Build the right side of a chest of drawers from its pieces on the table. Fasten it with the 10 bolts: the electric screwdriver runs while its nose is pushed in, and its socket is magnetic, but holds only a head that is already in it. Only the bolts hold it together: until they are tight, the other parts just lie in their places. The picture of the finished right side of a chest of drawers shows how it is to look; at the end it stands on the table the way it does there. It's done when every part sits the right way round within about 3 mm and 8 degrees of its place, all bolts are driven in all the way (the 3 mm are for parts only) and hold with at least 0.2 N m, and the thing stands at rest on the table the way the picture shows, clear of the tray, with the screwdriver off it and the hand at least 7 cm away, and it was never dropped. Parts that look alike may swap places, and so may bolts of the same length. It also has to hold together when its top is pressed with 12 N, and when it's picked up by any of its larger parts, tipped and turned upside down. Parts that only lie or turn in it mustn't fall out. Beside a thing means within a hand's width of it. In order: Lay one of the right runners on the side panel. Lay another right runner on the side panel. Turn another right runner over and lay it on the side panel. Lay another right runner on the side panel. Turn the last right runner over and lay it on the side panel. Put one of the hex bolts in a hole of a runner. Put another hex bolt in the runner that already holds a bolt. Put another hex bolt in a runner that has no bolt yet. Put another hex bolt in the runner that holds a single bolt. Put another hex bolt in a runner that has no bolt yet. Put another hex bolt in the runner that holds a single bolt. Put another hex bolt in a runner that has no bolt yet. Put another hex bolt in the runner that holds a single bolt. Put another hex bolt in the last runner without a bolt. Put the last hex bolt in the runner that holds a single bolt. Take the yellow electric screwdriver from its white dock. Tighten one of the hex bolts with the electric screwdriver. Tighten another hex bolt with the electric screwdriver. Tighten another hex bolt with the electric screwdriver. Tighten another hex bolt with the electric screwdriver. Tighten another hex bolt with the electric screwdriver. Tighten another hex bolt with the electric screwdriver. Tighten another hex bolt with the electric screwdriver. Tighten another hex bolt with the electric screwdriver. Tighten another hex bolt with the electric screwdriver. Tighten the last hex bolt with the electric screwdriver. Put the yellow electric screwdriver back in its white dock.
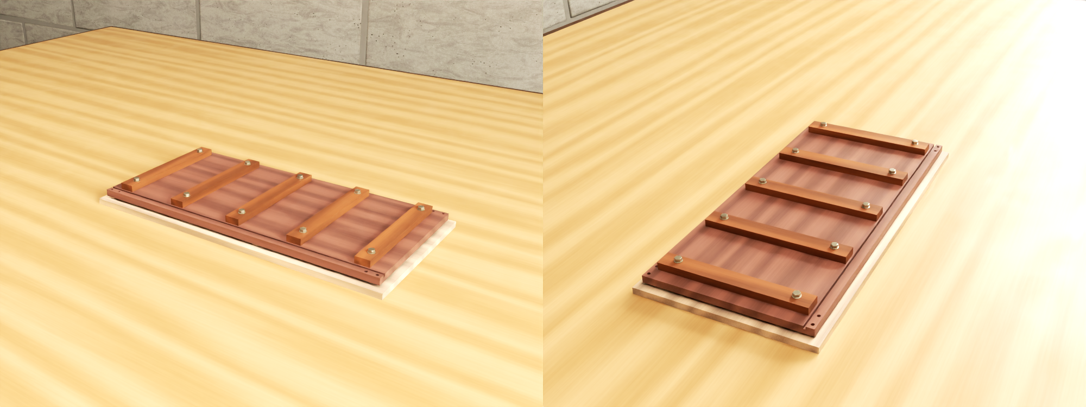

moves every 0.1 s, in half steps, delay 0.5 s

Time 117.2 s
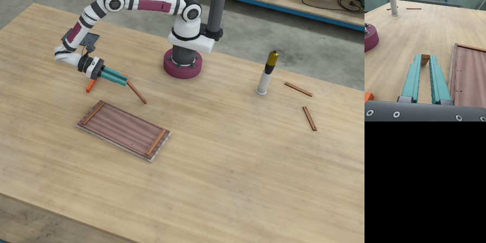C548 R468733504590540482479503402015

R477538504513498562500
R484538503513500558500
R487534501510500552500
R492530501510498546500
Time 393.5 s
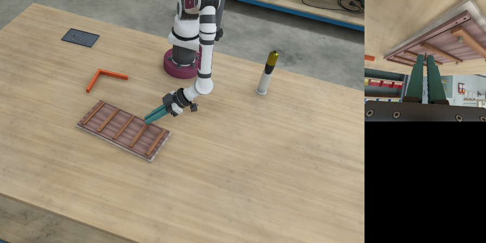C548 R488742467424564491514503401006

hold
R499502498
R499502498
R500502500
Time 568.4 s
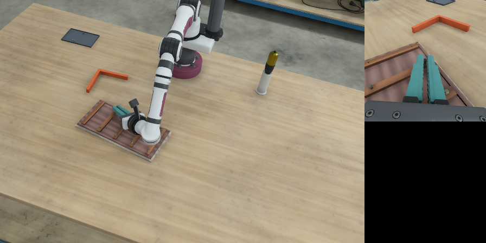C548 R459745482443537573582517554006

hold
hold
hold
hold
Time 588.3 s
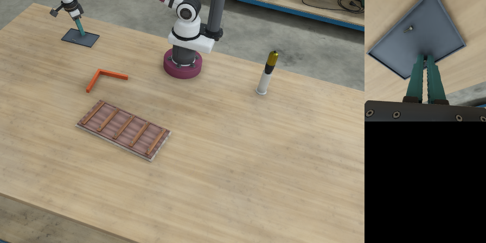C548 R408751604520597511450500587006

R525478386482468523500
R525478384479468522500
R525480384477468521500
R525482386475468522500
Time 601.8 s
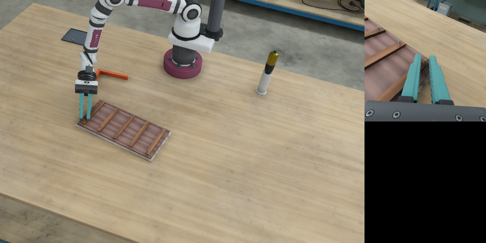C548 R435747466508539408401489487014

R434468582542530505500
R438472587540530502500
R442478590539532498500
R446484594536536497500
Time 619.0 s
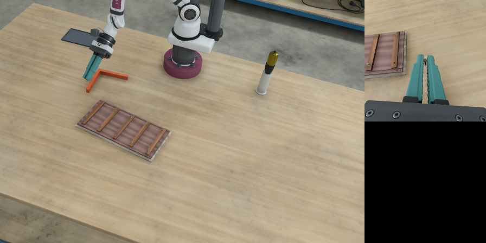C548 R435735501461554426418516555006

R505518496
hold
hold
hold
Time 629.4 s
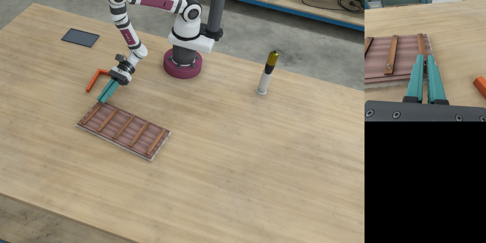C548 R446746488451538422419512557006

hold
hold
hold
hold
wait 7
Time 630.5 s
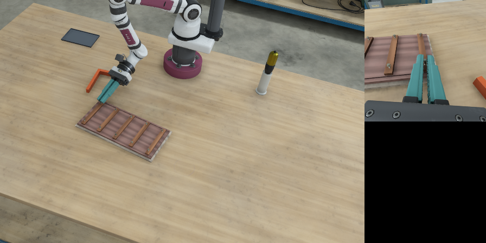C548 R446746488451538422419512557006

hold
hold
hold
hold
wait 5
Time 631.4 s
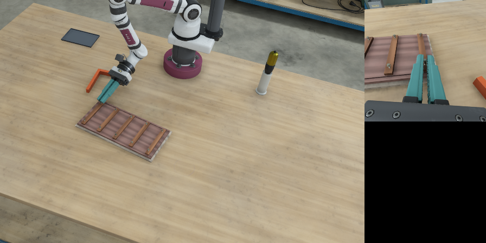C548 R446746488451538422419512557006

hold
hold
hold
hold
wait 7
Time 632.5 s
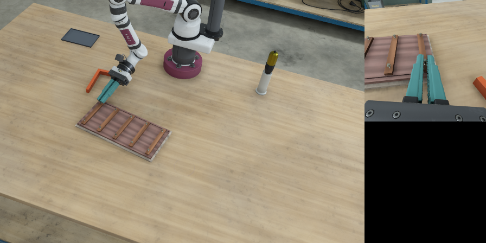C548 R446746488451538422419512557006

hold
hold
hold
hold
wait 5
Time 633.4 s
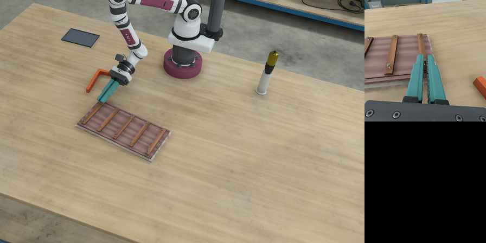C548 R446746488451538422419512557006

hold
hold
hold
hold
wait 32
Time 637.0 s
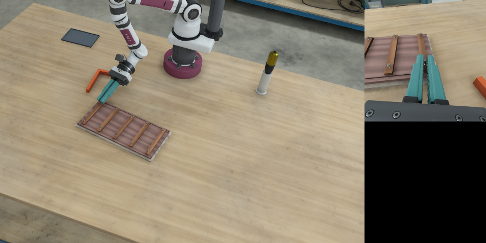C548 R446746488451538422419512557006

hold
hold
hold
hold
hold
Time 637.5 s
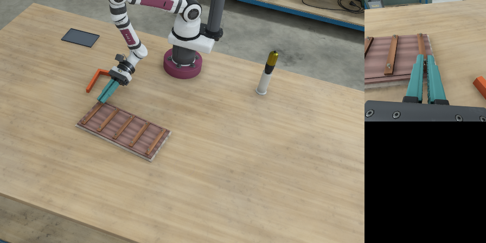C548 R446746488451538422419512557006

hold
hold
hold
hold
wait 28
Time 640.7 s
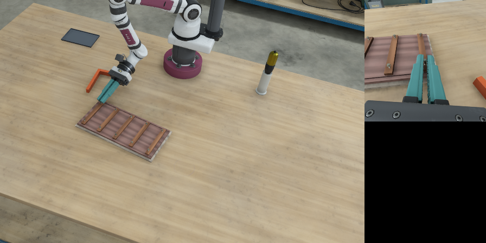C548 R446746488451538422419512557006

hold
hold
hold
hold
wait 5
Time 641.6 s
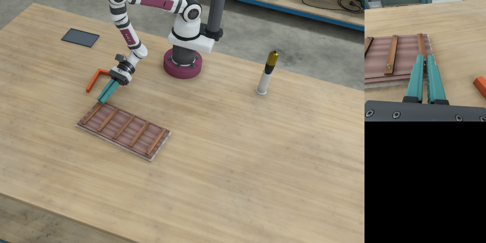C548 R446746488451538422419512557006

hold
hold
hold
hold
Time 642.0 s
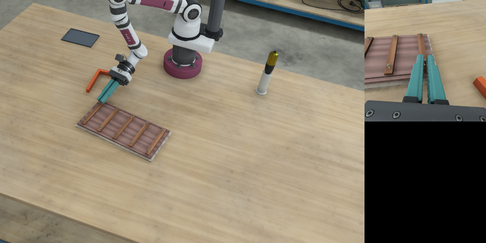C548 R446746488451538422419512557006

hold
hold
hold
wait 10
R500502500
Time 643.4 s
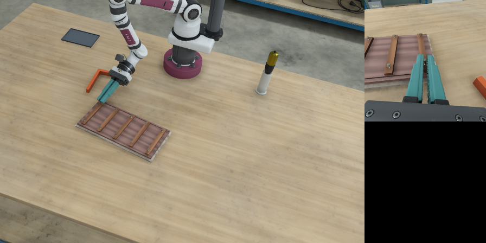C548 R446746488451538422419512557006

R501506497500500500514
R501504497500500500508
hold
R500500500
R500498500
R502482499502496499500
R505462498505488496540
R522442486513472490540
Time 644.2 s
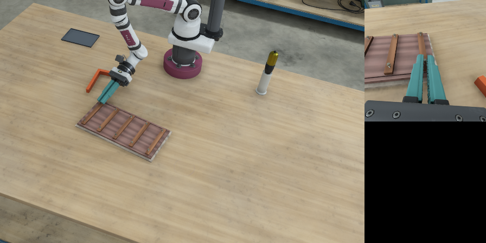C548 R446746488451538422419512557014

R542430477520454487540
R565428473527444486540
R579432476532440488534
R589438478533438492500
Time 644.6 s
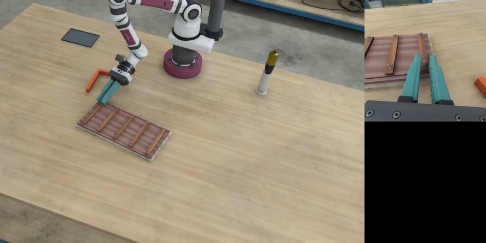C548 R446744488453539421418512555014

R594442480535438495500
R598448485535442500500
R600454488532446503500
R604460493530448504500
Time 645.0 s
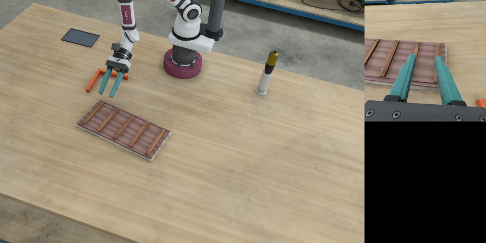C548 R457730483483554418405513529050

R608464497531450506500
R609466499528452509500
R610468501527456512500
R611474503525458513500
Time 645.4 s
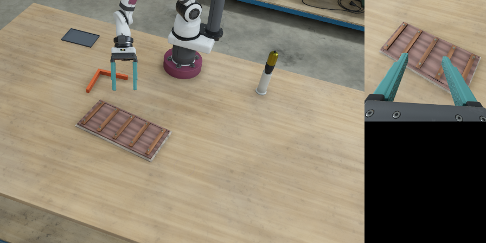C548 R476719481515574434401513492062

R611480507523462512500
R612484509521464513500
R613484513519466513500
R611488514517470514500
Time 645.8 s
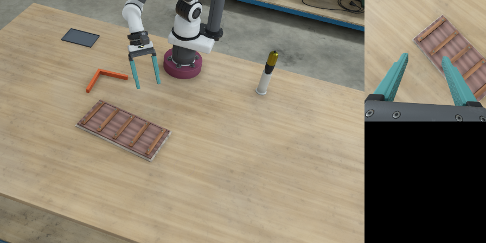C548 R500710481527588462409511459062

R608494517517472514500
R608498517517474514500
R608500517515476515500
R607500518513476514500
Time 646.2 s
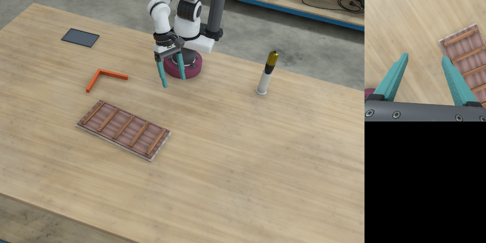C548 R519707483524595481420509441062

R606500521513476514500
R606500522513478514500
R607502524512478517500
R607502524511478515500
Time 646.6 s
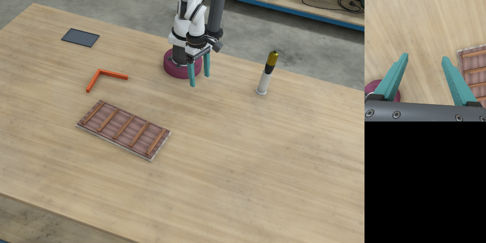C548 R541705485513599496431506428062

R607500524511478515500
R606494527509478516500
R603490530507478516500
R601486536507478516500
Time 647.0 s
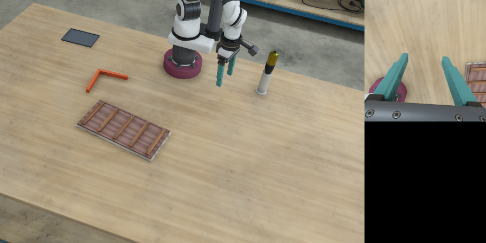C548 R562705489500600505442505418062

R599482539507478516500
R597478544505478515500
R595476550504478514500
R584466561503480512500
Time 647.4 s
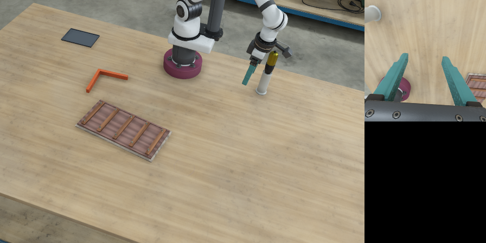C548 R583703494486598510455503411062

R571454571501482508500
R547448580501486502500
R525452585501488497500
R508484582501490497500
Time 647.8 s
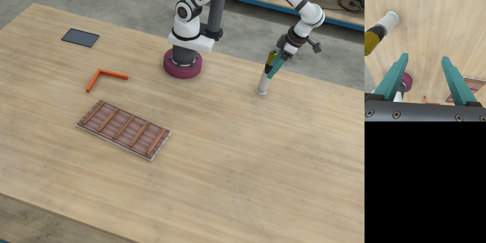C548 R603699502472595510470501405062

R499526571501492497500
R495558548
R494570527
R494564511
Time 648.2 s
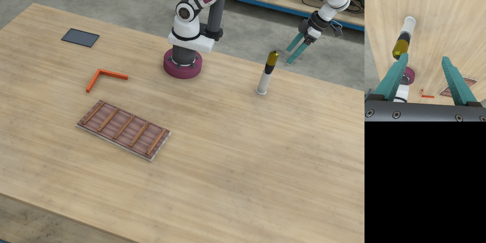C548 R615689516467594506481500402062

R493550503
R496528500
R498510501
hold
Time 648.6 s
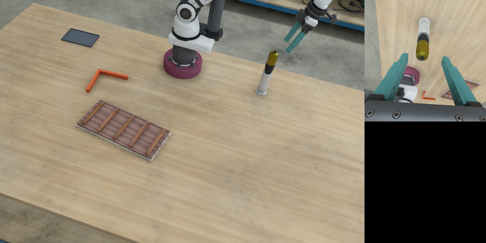C548 R615695528468595504486500401062

hold
hold
hold
hold
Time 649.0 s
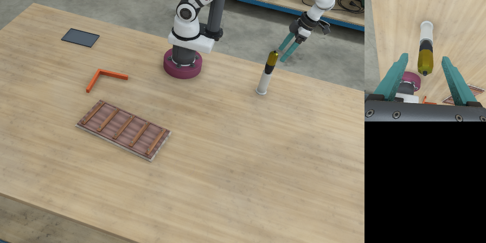C548 R614704529468594505486500401062

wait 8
R497506499500500500488
R487518501
R477534502
R465552500
R462562499
R473554499
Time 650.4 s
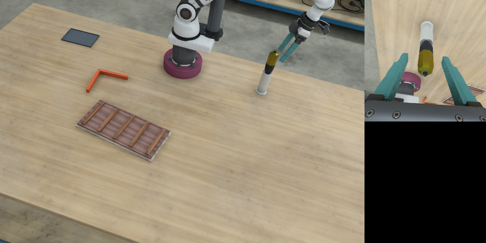C548 R614704529468595505486500401062

R487538499
R496518500
hold
R500500500
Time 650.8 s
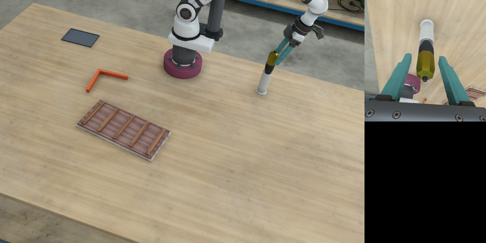C548 R609713529468595505486501401050

R500500500500500500460
R500500500500500500460
R500500500500500500460
R500500500500500500460
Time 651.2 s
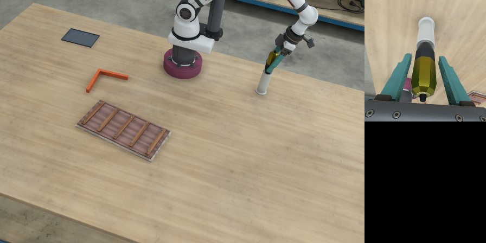C548 R606720529468595505486500401050

R500500500500500500490
R499500498498500501490
R499500498498500501490
hold
hold
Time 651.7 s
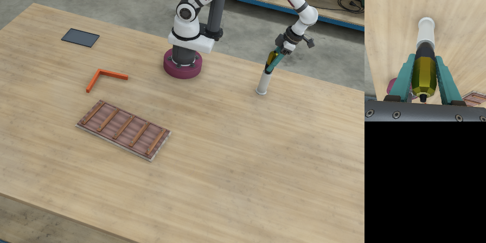C548 R606720529468595505486501401033

hold
hold
hold
hold
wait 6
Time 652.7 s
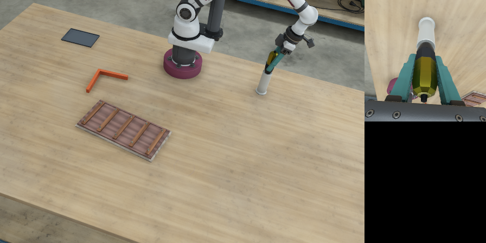C548 R606720529468594505486501401033

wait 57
R499498498
R500482500
R502460499
R510434498501500506500
R516420497502500514500
R519414498501500517500
R516412497502500514500
R512412492501498513500
R505418482500498511500
R487446456501494506500
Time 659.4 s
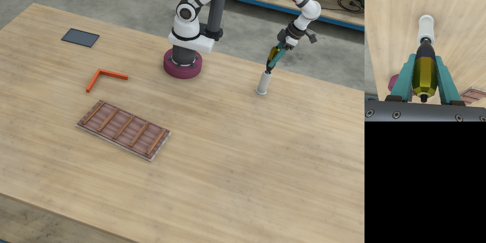C548 R607710529465594505486500401033

R465476426501490502500
R451496410499486498500
R443504407498484496500
R437506408498482496500
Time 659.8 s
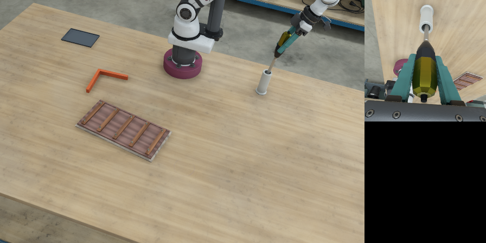C548 R610691528456590506486500401033

R433506409499480498500
R429508414499480498500
R424510418499478498500
R419512422498476496500
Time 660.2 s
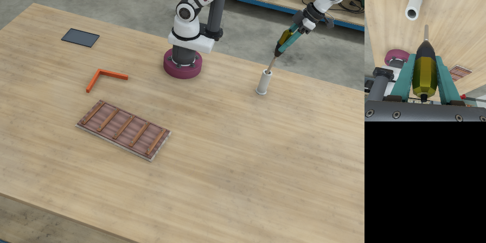C548 R603687513456590503494500400033

R417512428500476496500
R413516434501474497500
R412516441499472498500
R411516448499472498500
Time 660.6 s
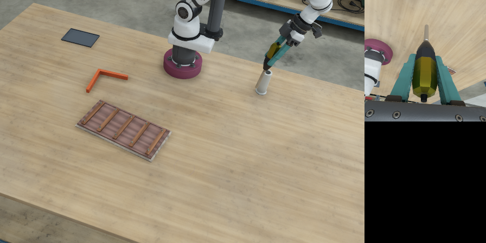C548 R588689494458591498507501400033

R407514454499472498500
R402516458500470500500
R398518462502468499500
R396520468502468499500
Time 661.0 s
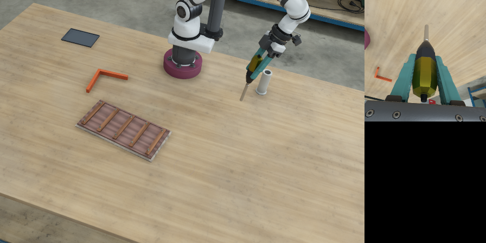C548 R568693478463592490527501404033

R394520473500468500500
R395518475500468500500
R397516476502468499500
R400518477502468499500
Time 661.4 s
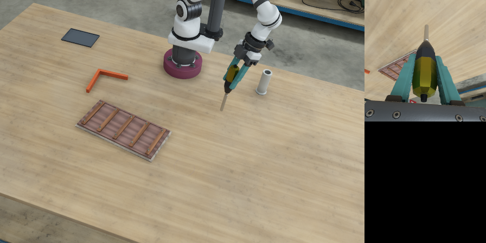C548 R551697470467593484545501410033

R400522477500468500500
R402524478500470500500
R408524480501472502500
R432524485501478502500
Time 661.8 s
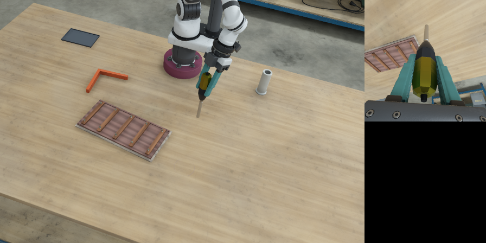C548 R529701464473594479564501423033

R458526490501486502500
R482516495
R495506498
hold
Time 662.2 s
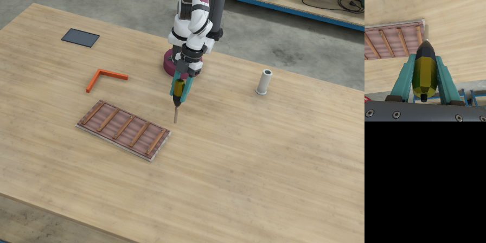C548 R509707459480595475579500439033

hold
R500498500
hold
hold
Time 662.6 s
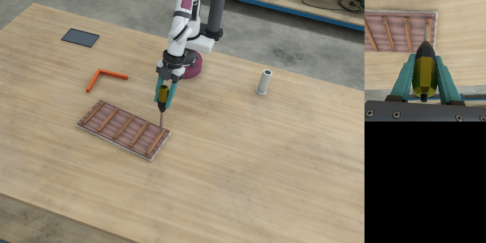C548 R502711457482595474584501446033

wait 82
R501500502
R505502502498498501500
R510504502497498499500
R507504501
R503506501
R501506502
R501506502
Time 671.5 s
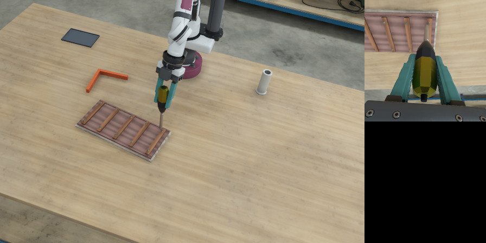C548 R502712457482595473585501447033

R500506500
R500506500
R500508500
R500508500
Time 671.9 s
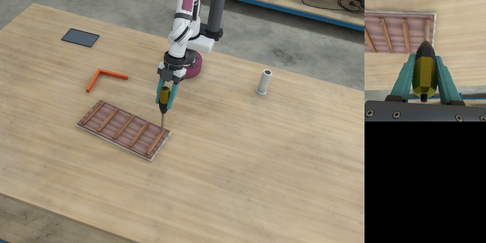C548 R503713457482595473585500447033

hold
R501506502
R501506502
R500506500
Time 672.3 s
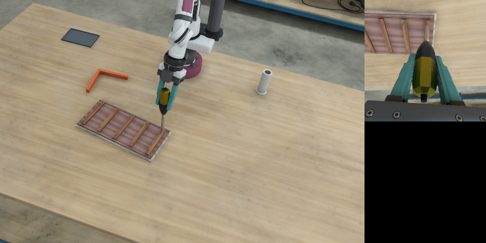C548 R503714457482594472585500447033

R500506500
R500508500
hold
hold
